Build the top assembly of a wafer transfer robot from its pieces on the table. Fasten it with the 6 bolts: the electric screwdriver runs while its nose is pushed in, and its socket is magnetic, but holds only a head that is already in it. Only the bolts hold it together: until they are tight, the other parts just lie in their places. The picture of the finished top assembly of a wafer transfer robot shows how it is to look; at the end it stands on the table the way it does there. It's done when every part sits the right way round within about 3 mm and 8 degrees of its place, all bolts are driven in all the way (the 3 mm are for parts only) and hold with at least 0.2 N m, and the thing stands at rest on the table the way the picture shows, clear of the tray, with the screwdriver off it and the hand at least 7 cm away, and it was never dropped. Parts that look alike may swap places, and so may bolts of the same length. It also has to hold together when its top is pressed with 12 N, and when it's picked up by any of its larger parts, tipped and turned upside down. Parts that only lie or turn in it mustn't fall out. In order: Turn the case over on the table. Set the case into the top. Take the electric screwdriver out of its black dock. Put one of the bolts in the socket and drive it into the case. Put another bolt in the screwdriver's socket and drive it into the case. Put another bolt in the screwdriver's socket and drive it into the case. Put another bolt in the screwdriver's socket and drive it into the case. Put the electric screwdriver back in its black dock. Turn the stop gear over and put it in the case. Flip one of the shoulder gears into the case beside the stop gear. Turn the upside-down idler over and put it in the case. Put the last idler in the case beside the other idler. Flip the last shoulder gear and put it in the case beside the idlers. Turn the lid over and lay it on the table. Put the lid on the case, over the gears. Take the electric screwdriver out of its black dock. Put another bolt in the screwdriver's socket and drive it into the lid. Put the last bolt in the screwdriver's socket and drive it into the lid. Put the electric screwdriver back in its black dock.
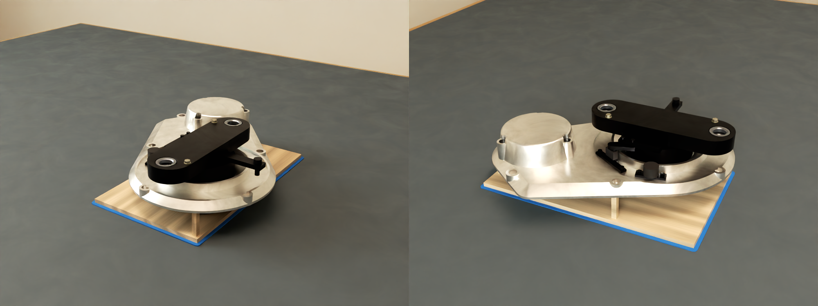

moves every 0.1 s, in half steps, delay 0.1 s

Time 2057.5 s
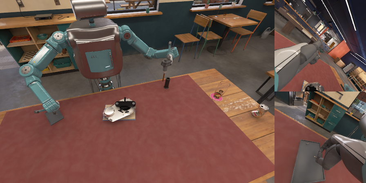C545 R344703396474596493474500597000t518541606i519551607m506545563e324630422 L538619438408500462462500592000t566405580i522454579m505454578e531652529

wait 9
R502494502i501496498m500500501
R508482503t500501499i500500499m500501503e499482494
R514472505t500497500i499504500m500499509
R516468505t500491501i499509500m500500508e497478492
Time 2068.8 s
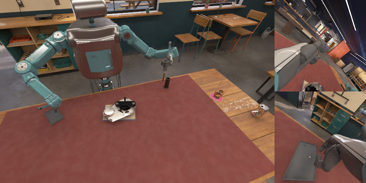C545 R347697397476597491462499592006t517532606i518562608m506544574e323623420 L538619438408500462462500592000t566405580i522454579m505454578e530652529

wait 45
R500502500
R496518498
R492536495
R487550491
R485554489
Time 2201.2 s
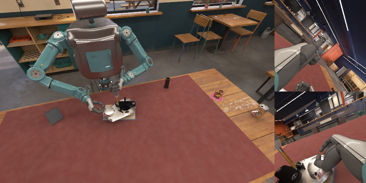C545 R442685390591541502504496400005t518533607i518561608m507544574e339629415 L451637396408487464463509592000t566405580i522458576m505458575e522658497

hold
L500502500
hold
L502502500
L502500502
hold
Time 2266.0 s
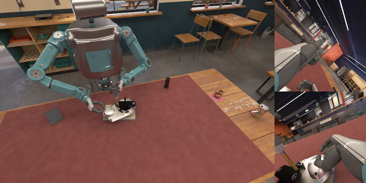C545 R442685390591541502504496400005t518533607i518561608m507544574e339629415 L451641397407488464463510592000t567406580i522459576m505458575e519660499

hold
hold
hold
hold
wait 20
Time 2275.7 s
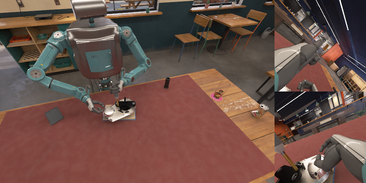C545 R442685390591541502504496400005t518533607i518561608m507544574e339629415 L451641397407488464463510592000t567406580i522459576m505458575e519660499

R508492501513506489500
R510488501517510483500
R512484499522512478500
R512480499528516472500
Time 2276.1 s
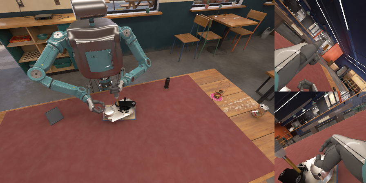C545 R443683390594534501500504400005t518533607i518561608m507544574e339630415 L451641397407488464463510592000t567406580i522459576m505458575e519660499

R512476497535520467500
R512474495539522461500
R511472493544524456500
R505470488548528450500
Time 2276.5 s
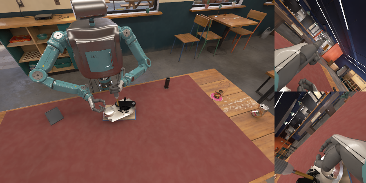C545 R446678390599511494490529405005t518533607i518561608m507544574e339635418 L451641397407488464463510592000t567406580i522459576m505458575e519660499

R499470486553530446500
R494472481555532442500
R486474477560536437500
R478480474562540433500
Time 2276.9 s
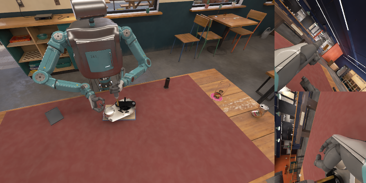C545 R446670386593480470491566426005t518533607i518561608m507544574e339641422 L451641397407488464463510592000t567406580i522459576m505458575e519660499

R466486471564542429500
R458492470565544423500
R448500472565548419500
R440510473565550417500
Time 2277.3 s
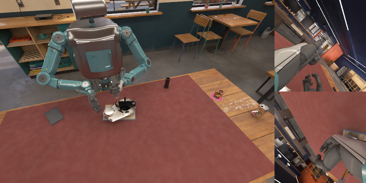C545 R438666378562462431516592463005t518533607i518561608m507544574e338649429 L451641397407488464463510592000t567406580i522459576m505458575e519660499

R432520476563552415500
R423526479562556413500e490530545
R419532487560560413500
R416538493556564412500
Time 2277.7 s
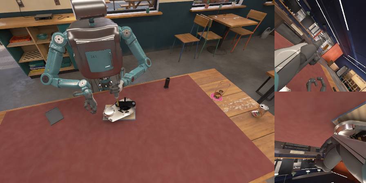C545 R422670372508480402563577489005t518533607i518561608m507544574e336656439 L451641397407488464463510592000t567406580i522459576m505458575e519660499

R412544501554566412500e487526555
R409546508548570412500
R409546512543572415500e483520559
R410544518539574417500e483514557
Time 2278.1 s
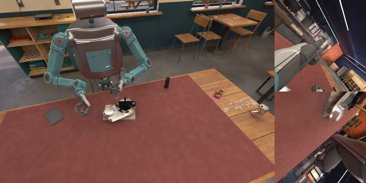C545 R401681372463529412591532473005t518533607i518561608m507544574e333662451 L451641397407488464463510592000t567406580i522459576m505458575e519661499

R408542522533578420500e483512559
R409538526529580424500e483510563
R409534528522578430500e483506561
R411530531518578433500e483502561
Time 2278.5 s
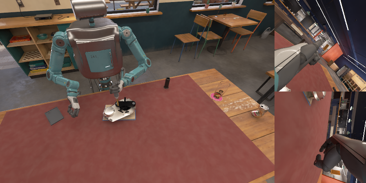C545 R381691379454573450570494428005t518533607i518561608m507544574e329665463 L451641397407488464463510592000t567406580i522459576m505458575e519661499

R411526533513578439500e483500559
R411518533509576445500e483496555
R413514533506574450500e483494553
R417510531504572456500e486492549
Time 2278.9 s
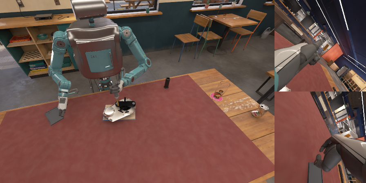C545 R363698387474595480514483402005t518533607i518561608m507544574e325664476 L451641397407488464463510592000t567406580i522459576m505458575e519661499

R419506531499568460500e488490547
R423502530497564466500e488490545
R427500530496560472500e489488539
R434496526496554476500e489488535
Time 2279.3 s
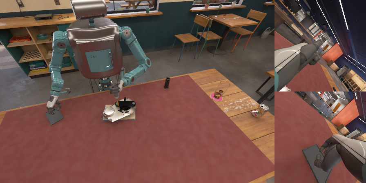C545 R347699394497599488461488409005t518533607i518561608m507544574e321662486 L451641397407488464463510592000t567406580i522459576m505458575e519661499

R438496525494548479500e489488531
R446496523493542483500e489490529
R452494522495536486500e492490523
R460494517495530488500e494490520
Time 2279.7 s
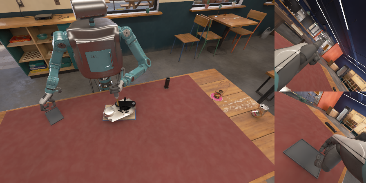C545 R334698399508598483429493430005t518533607i518561608m507544574e319659493 L451641397407488464463510592000t567406580i522459576m505458575e519661499

R469494513495524492500e497492516
R477496510496518496500
R485498507498510498500e497498506
R494500503500504500500
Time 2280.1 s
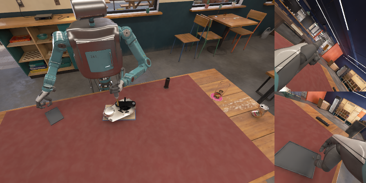C545 R327697402511597477417497444005t518533607i518561608m507544574e318658497 L451641397407488464463510592000t567406580i522459576m505458575e519661499

R500500500500502500500
hold
hold
hold
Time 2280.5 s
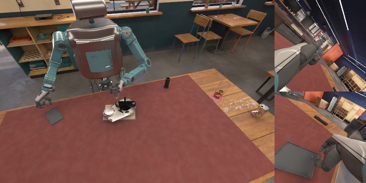C545 R326697403511597477416497446005t518533607i518561608m507544574e318658497 L451641397407488464463510592000t567406580i522459576m505458575e519661499

hold
hold
hold
hold
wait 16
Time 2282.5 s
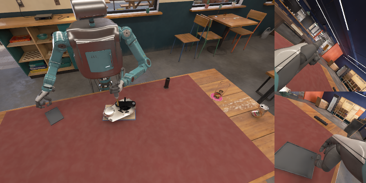C545 R326697403511597477416497446005t518533607i518561608m507544574e318658497 L451641397407488464463510592000t567406580i522459576m505458575e519661499

hold
hold
hold
hold
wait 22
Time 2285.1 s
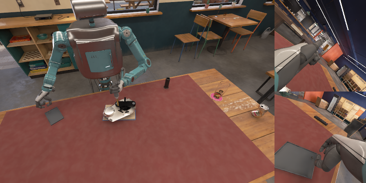C545 R326697403511597477416497446005t518533607i518561608m507544574e318658497 L451641397407488464463510592000t567406580i522459576m505458575e519661499

hold
hold
hold
hold
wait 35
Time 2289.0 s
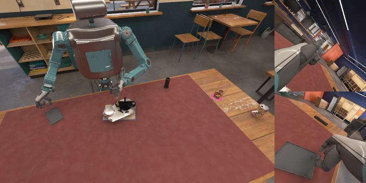C545 R326697403511597477416497446005t518533607i518561608m507544574e318658497 L451641397407488464463510592000t567406580i522459576m505458575e519661499

hold
hold
hold
hold
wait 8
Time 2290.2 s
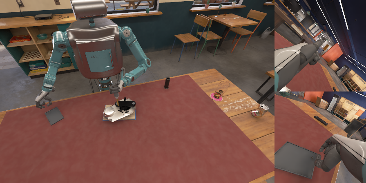C545 R326697403511597477416497446005t518533607i518561608m507544574e318658497 L451641397407488464463510592000t567406580i522459576m505458575e519661499

hold
hold
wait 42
Ri500501500
R500512498500504500500t500499500
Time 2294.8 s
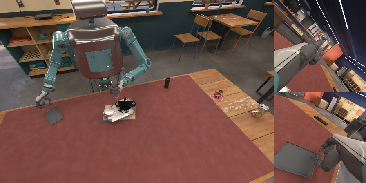C545 R326697403511597477416497446005t518533607i518561608m507544574e318658497 L451641397407488464463510592000t567406580i522459576m505458575e519661499

R503532494500512500500
R505550492500518500500t500498500i500502500
R505558492500520500500e537526485
R503554494500516500500
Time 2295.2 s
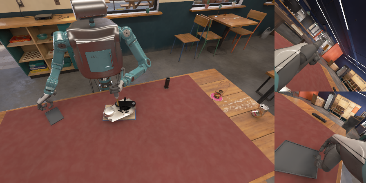C545 R327704401509597476411497454007t518531607i518562608m507544574e323661496 L451641397407488464463510592000t567406580i522459576m505458575e519661499

R500542498
R500526500
hold
hold
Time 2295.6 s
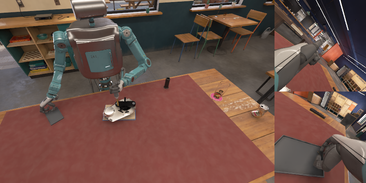C545 R327712401508597475409497459008t518531607i518563608m507544574e327664495 L451641397407488464463510592000t567406580i522459576m505458575e519661499

hold
Rt499500500
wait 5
R500504500
hold
Ri499500500
hold
hold
Rt500501501i500498500
R500506500t500501500i500498499
Rt501504499i501496498m500500498
R500504500t501506498i501495498m500500497 L500508498
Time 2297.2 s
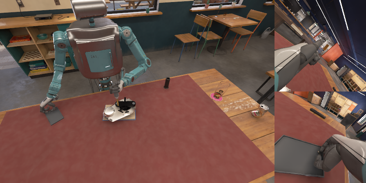C545 R327712401508597475409497459006t518532606i518562608m507544574e327664495 L451641397407488464463510592000t567406580i522459576m505458575e519661499

Rm500500497
R500504500m500500497
Rt500502499i500497499m500500497
R500500500t500502500m500500497
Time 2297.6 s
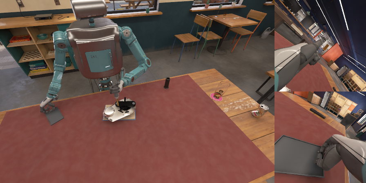C545 R326712401508597475409497459000t518537604i519558606m507544571e327664495 L451641396407488464463510592000t567406580i522459576m505458575e519661499

Rt500502500i500497500m500500497
Rt500502500i500497500m500500497
Rm500500497
Rm500500497
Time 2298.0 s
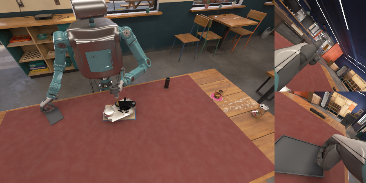C545 R326712401508597475409497459000t518539604i519555606m507544567e327664495 L451641396407488464463510592000t567406580i522459576m505458575e519661499

Rt499495502i499505502m499500508
Ri499507503
Ri498507503
Ri499505502m500500502
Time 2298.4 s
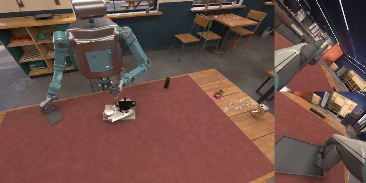C545 R327712401508597475409497459000t518536606i518559607m506543573e327664495 L451641396407488464463510592000t567406580i522459576m505458575e519661499

Rm500500501
Ri500501500
R500504500t500503499i500497498m500500499
Rt501505498i501495497m500500497
Rt501506498i501494498
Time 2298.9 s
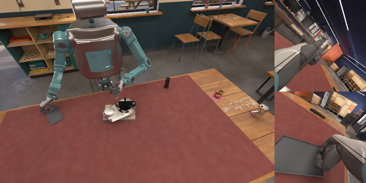C545 R326712401508597475409497459002t518535606i518561608m506544574e327664495 L451641396407488464463510592000t567406580i522459576m505458575e519661499

Rm500500497
R502504498m500500497
Rm500500497
R500504500t500501500i500499500m500500497
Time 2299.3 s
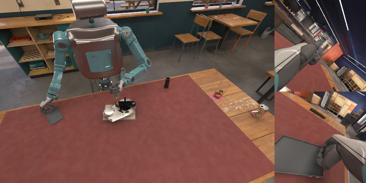C545 R326712401508597475409497459000t518541604i519556606m506544570e327664495 L451641396407488464463510592000t567406580i522459576m505458575e519661499

R500504500t499495502i499502502m500500502
Rt499494503i499503503
R500506500i499504503
Rt500498501m500500502
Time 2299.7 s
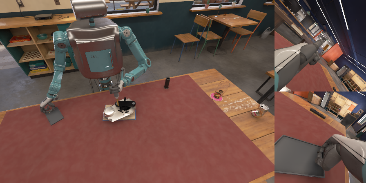C545 R327712401508597475409497459000t518538606i519556607m506543570e327664495 L451641396407488464463510592000t567406580i522459576m505458575e519661499

Rt500503501i500498502m500500504
R498504500t500504501i500496501
Ri501495500
Rt500504500i501495499
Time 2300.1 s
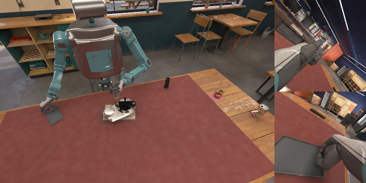C545 R326712401507597475409496459000t518540607i519555609m506543574e327664494 L451641396407488464463510592000t567406580i522459576m505458575e519661499

Rt500500499i500498498
Rt500502498i500497497m500500498
Rt500503497i501496497m500500497
R500504502t500503499i500497499m500500497
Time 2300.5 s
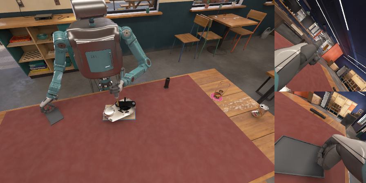C545 R326712401508597475409497459000t518540606i519553607m506543573e327664494 L451641396407488464463510592000t567406580i522459576m505458575e519661499

Rt500503499m500500497
Ri500496498m500500497e629548519
Rm500500497
R504504504t501504498m500500497
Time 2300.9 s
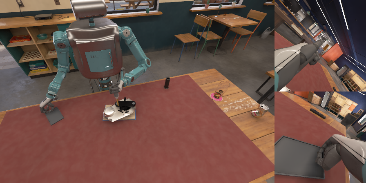C545 R326712400509596475409497459000t518540606i519553608m506543569e335668496 L451641396407489464463510592000t567406580i522459576m505458575e519661499

Ri501496498m500500497 L500508500
Rm500500497
R500502500t500504498
R498496500m500501498e486496501
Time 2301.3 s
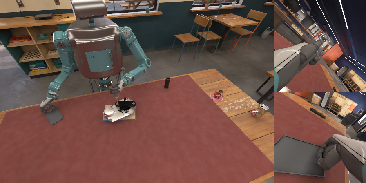C545 R327712401508597475409497459000t518540606i519553608m506544566e343670497 L451641397407488464463510592000t567406580i522459576m505458575e519661499

R498488500t500505498e476492500
R500482500t501505497i501496497m500501498e474492498
R502478500
R502474498
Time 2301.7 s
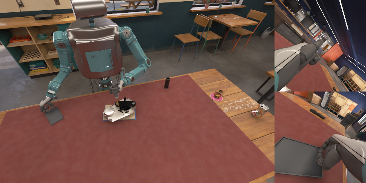C545 R327709401508597475409497459000t518540606i520553608m506545564e339669497 L451641397407488464463510592000t567406580i522459576m505458575e519661499

R500478498t500505497
R500488498
hold
hold
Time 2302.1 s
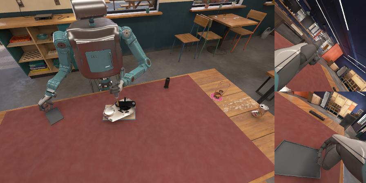C545 R327706401508597475409497459000t518540606i520553608m507545563e339669496 L451641397407488464463510592000t567406580i522459576m505458575e519661499

hold
hold
hold
hold
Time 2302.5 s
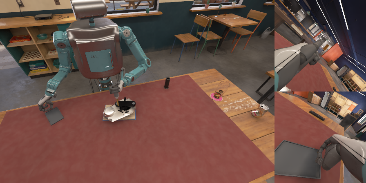C545 R327706401508597475409497459000t518541606i520553608m507545563e339669496 L451641397407488464463510592000t567406580i522459576m505458575e519661499

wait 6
Rt501505498
hold
hold
hold
hold
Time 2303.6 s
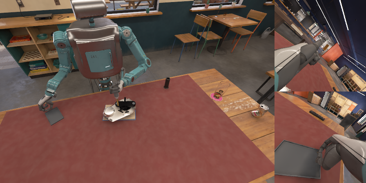C545 R327706401508597475409497459000t518541606i520553608m507545563e339669496 L451641397407488464463510592000t567406580i522459576m505458575e519661499

hold
hold
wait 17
Rt502504497
hold
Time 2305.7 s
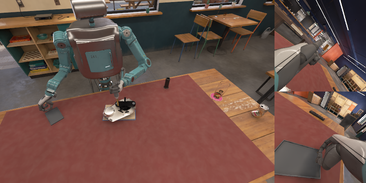C545 R327706401508597475409497459000t518541606i520553608m507545563e339669496 L451641397407488464463510592000t567406580i522459576m505458575e519661499

hold
hold
Ri500495498
hold
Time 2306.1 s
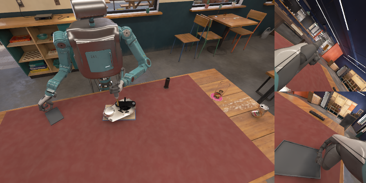C545 R327706401508597475409497459000t519541605i520553608m507545563e339669496 L451641397407488464463510592000t567406580i522459576m505458575e519661499

hold
hold
Ri501496498
hold
